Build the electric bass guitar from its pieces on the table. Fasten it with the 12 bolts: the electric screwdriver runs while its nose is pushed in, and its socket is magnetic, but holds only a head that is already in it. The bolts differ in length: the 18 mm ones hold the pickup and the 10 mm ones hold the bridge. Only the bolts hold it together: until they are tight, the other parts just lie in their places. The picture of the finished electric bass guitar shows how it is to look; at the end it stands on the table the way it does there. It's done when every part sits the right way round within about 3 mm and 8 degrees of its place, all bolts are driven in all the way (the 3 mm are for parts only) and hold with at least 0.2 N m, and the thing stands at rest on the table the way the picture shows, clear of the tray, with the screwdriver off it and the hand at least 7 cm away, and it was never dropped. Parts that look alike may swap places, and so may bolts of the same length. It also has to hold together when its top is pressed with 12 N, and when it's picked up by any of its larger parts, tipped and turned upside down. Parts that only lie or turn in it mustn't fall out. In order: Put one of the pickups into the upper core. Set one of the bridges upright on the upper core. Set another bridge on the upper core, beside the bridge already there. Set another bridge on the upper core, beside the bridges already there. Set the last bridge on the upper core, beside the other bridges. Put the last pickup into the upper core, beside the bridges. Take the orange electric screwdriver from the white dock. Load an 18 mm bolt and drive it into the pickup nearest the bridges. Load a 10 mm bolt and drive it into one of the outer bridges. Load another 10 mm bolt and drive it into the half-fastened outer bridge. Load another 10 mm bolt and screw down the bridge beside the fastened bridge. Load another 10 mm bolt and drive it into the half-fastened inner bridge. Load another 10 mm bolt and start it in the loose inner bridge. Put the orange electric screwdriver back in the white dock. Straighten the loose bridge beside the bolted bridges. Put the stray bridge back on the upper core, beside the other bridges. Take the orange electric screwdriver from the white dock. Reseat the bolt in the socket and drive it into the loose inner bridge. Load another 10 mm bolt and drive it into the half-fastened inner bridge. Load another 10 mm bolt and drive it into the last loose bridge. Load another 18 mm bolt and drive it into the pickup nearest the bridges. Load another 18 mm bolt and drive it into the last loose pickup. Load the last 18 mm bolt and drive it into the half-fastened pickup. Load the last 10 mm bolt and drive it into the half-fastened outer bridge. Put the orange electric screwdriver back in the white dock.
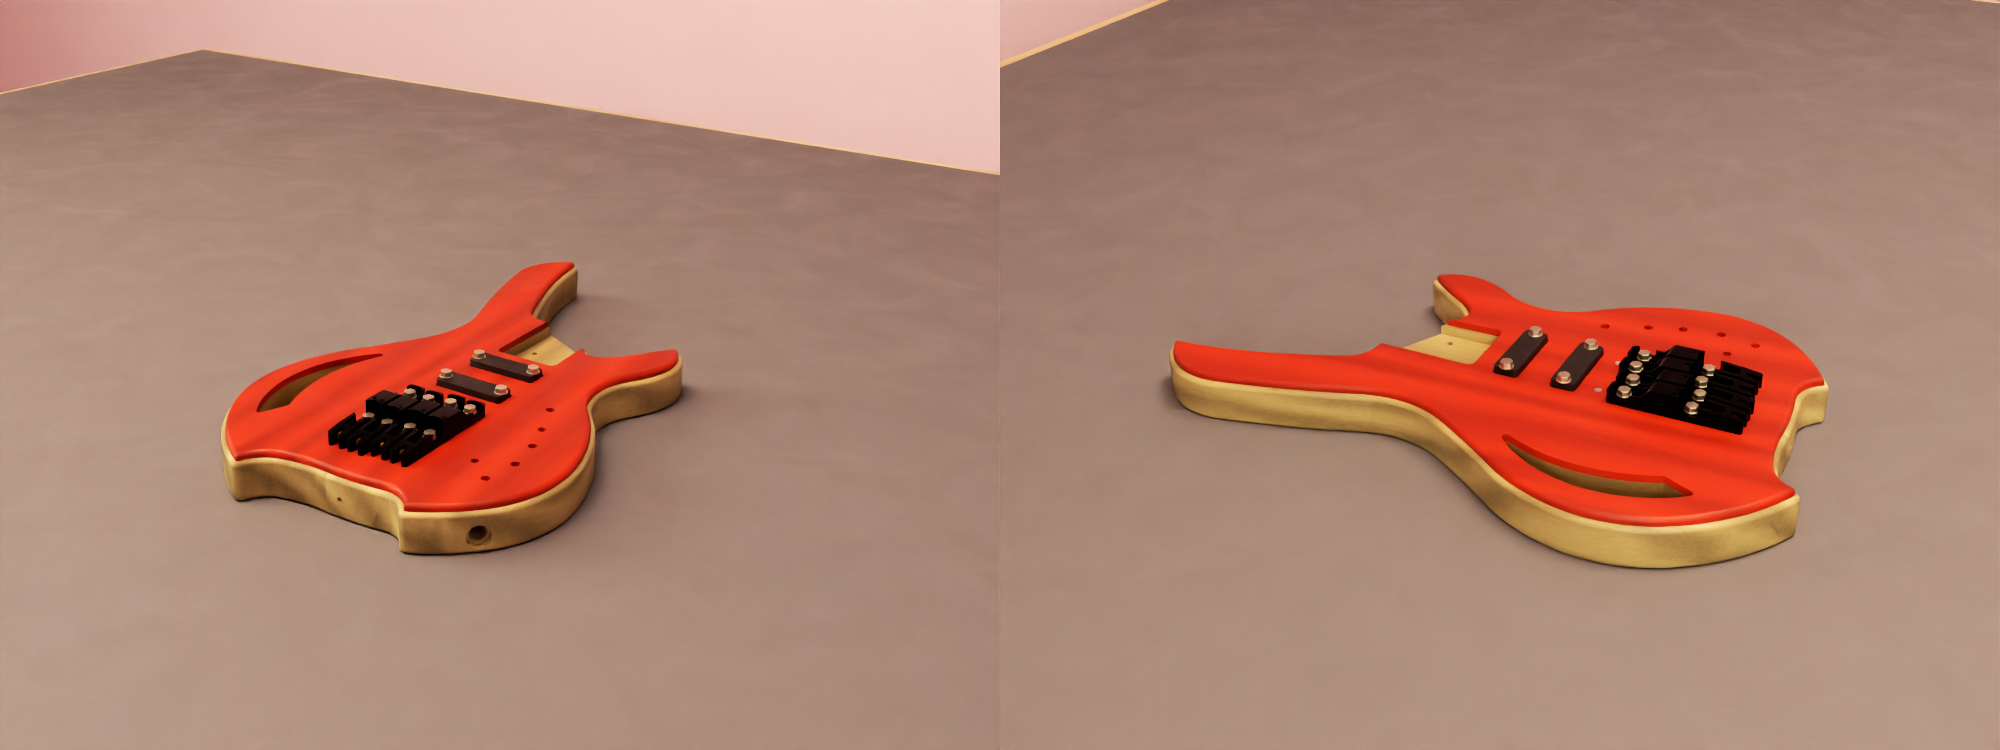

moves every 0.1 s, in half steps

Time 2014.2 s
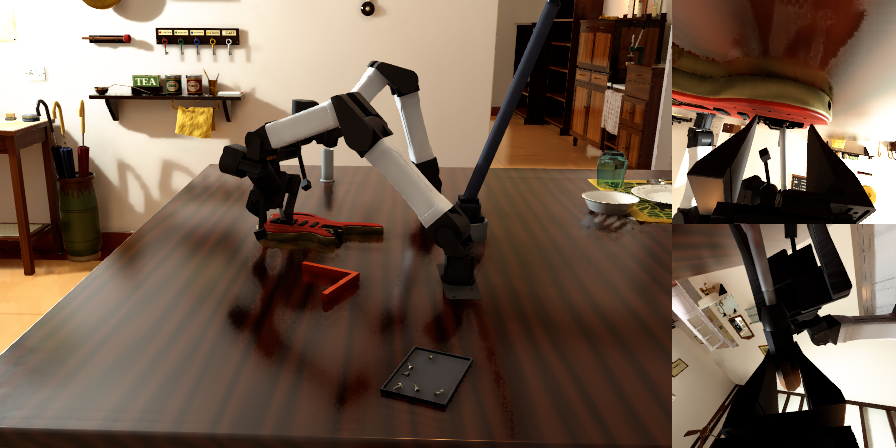C517 R462588655458497409589483459027 L470625645525563573404505529065

hold
hold
hold
hold
hold
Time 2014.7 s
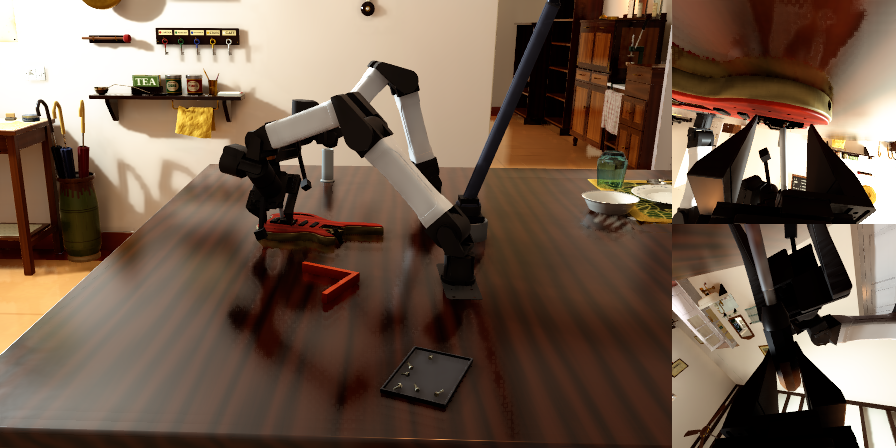C517 R462588655458497409589483459027 L470625645525563573404505529065

hold
hold
hold
hold
hold
